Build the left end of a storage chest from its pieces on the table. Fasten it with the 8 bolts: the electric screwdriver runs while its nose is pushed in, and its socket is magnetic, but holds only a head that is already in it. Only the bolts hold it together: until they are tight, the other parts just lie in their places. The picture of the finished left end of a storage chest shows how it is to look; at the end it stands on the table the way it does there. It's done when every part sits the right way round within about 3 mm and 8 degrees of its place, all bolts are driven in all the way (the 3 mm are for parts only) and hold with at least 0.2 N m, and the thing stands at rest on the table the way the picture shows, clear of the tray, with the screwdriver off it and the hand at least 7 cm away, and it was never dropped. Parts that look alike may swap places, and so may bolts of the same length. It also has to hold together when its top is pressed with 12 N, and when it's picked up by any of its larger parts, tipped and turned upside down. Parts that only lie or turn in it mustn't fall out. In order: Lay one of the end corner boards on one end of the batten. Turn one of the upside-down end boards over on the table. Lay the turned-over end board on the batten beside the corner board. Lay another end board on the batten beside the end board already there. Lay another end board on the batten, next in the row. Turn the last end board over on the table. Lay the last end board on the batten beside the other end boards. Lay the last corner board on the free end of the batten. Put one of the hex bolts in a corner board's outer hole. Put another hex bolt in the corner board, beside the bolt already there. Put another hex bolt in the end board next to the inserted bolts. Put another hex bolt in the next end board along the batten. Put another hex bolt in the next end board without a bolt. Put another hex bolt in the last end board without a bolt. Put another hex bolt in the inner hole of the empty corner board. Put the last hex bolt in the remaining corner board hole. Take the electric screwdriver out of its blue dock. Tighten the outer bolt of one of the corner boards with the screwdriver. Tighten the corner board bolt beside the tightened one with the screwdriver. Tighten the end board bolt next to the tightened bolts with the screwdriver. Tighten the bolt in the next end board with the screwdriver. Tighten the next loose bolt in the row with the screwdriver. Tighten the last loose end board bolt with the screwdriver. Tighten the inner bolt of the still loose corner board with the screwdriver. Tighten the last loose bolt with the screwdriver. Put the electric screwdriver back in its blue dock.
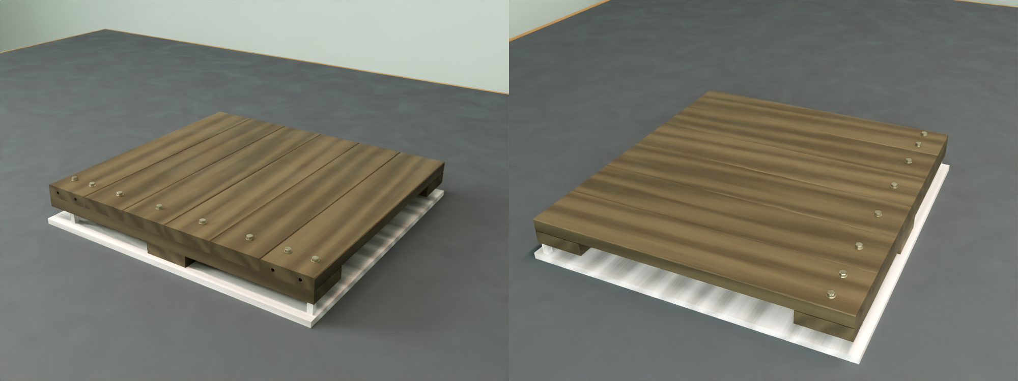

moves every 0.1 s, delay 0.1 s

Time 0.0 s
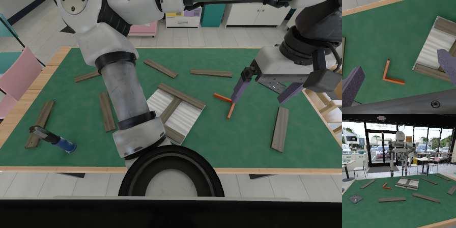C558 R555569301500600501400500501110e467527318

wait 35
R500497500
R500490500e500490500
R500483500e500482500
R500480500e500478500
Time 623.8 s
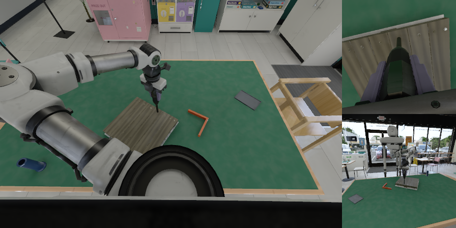C558 R480633357499600499584500445034e424549291

R500505499
hold
hold
hold
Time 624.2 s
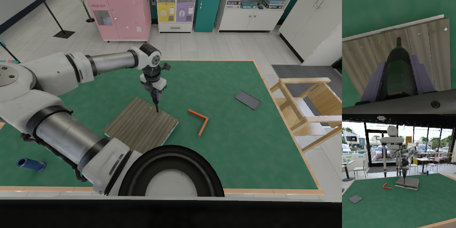C558 R480633357499600499583500445034e424549291

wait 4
Re505490502
R501503500
R501499500e501498500
R502493499e496508498
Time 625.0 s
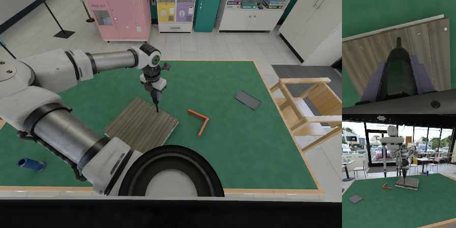C558 R480633357499600499583500445034e425546291

R503487497e494508496
R507483495
R513487491
R519496487
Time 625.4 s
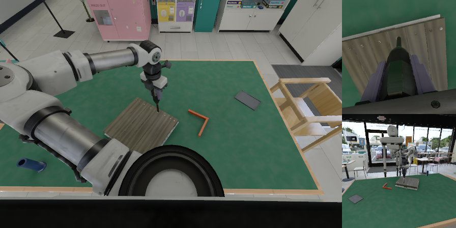C558 R482629356500600499583500445034e424548290

R522500486
R519500488
R513501492
R506502496
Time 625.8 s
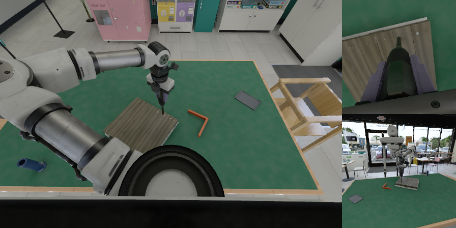C558 R489628351499600499583500445034e425546291

R502502498
hold
hold
hold
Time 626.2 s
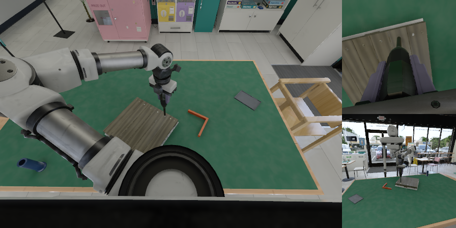C558 R491629349500600499583500445034e425546292

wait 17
R500500500
R500502500
R500504500
R500504500
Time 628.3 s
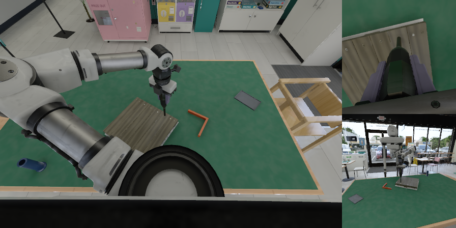C558 R491630350500600499583500445034e425547292

R500505500
hold
R500504500
hold
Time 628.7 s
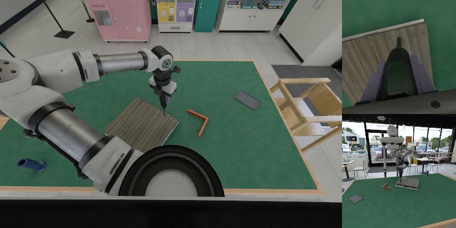C558 R491631350500600499583500445034e425547293

hold
R500504500
hold
hold
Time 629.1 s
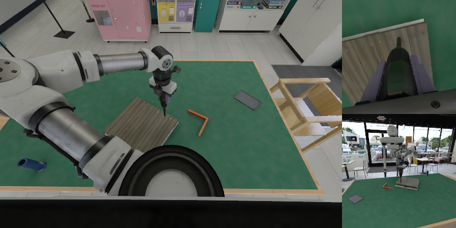C558 R491631350499600499583500445034e425547293

R500504499
hold
hold
R500503500
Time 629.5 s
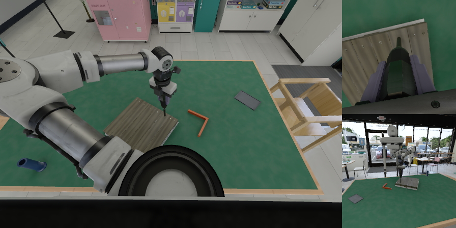C558 R491631350499600499583500445034e425548293

R500504500
hold
hold
R500504500
